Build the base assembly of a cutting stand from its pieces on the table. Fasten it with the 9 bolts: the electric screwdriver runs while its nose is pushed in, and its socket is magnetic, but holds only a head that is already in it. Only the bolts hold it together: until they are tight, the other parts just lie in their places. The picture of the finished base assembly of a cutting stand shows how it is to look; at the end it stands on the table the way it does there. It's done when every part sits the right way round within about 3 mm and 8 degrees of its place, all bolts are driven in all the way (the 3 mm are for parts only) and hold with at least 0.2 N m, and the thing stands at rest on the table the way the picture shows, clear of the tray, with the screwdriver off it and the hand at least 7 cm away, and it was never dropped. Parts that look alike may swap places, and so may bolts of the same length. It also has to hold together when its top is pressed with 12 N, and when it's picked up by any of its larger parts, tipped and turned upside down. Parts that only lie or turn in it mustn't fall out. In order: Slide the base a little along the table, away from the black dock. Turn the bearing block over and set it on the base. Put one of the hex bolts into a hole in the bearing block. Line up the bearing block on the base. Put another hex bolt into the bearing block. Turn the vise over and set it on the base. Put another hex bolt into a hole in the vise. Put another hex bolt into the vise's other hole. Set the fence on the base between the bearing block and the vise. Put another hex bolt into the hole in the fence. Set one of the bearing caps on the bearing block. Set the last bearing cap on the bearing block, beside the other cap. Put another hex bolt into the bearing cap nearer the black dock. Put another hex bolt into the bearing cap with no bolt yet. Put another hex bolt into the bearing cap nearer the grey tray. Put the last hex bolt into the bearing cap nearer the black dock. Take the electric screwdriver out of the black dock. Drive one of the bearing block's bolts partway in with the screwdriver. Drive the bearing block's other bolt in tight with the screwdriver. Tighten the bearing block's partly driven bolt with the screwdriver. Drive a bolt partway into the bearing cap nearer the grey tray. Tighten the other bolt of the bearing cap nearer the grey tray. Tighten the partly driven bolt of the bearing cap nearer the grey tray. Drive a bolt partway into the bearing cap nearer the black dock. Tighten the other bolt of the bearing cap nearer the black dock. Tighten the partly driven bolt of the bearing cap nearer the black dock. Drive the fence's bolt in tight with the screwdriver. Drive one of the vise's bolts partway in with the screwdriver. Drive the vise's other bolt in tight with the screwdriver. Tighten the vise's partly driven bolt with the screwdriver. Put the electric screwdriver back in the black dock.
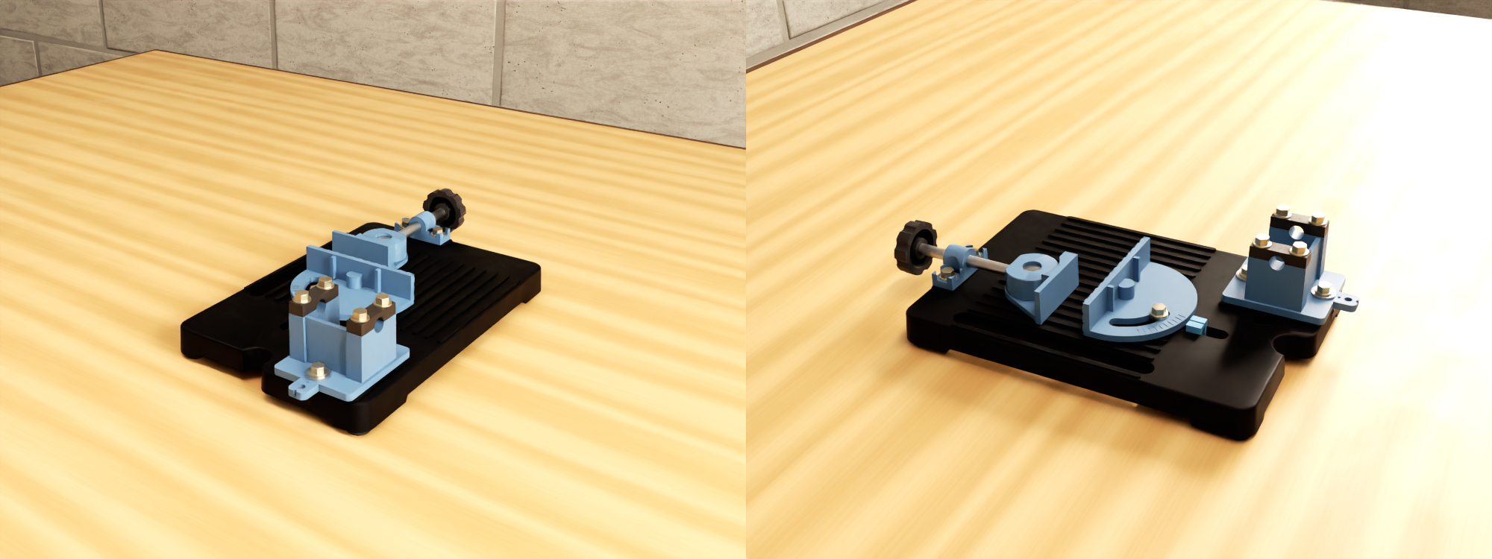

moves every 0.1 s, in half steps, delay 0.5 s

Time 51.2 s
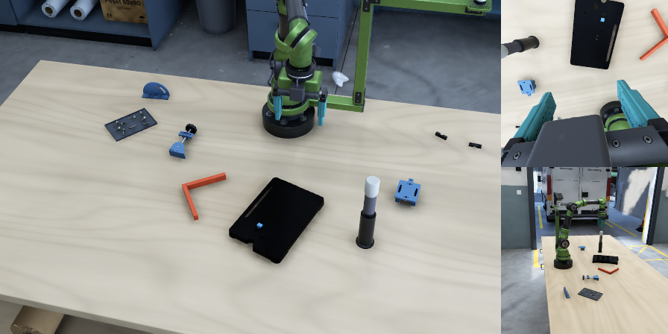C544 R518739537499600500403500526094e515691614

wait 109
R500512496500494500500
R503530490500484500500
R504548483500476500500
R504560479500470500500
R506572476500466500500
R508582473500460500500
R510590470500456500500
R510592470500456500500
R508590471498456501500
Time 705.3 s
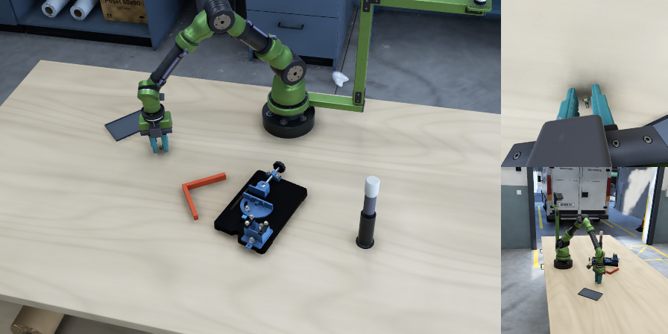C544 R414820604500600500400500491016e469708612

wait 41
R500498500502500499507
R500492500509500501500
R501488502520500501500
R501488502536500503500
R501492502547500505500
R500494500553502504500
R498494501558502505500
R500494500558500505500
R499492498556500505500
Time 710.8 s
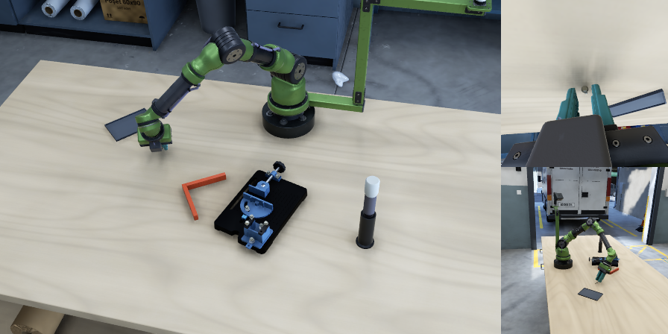C544 R414816604496584554400501492023e475719587

R500500500
hold
hold
hold
hold
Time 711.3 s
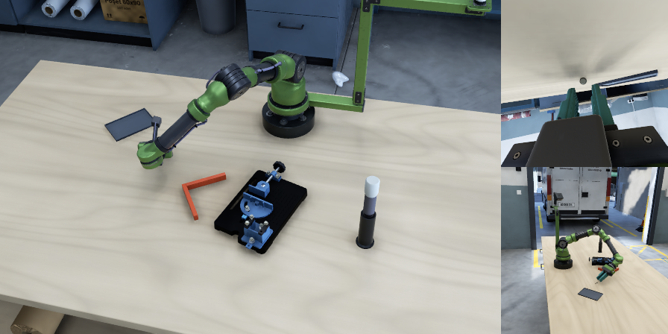C544 R414814603494554584400500493023e477737572

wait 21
R501502502500498500493
R499508509
R500514515
R500514517
R499510513
R500508511
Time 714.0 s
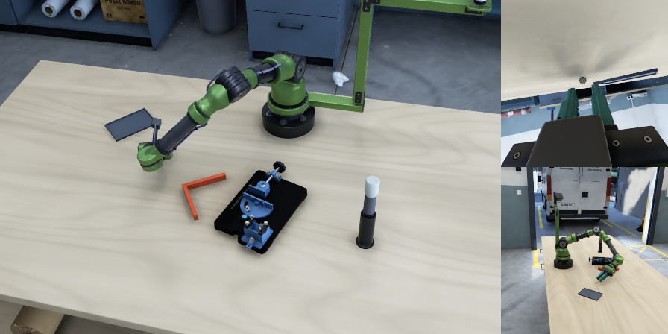C544 R414814604494554584400500493023e477737572

R499508509
hold
hold
R500500500500500500484
hold
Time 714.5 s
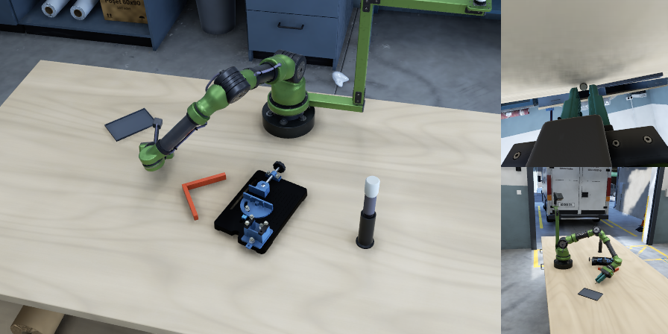C544 R414817608494554584400500493016e476737573

hold
hold
hold
hold
hold
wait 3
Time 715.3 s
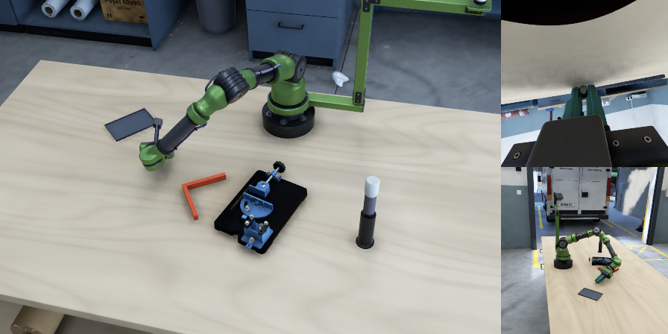C544 R414818608494554584400500493011e476738573

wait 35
R500494500
R500480500
R501464497499500498500
R505452496499498496500
R508440493498498494500
R509428485496498491500
R514418477493496488500
R523416467491494482500
R532426457487490479500
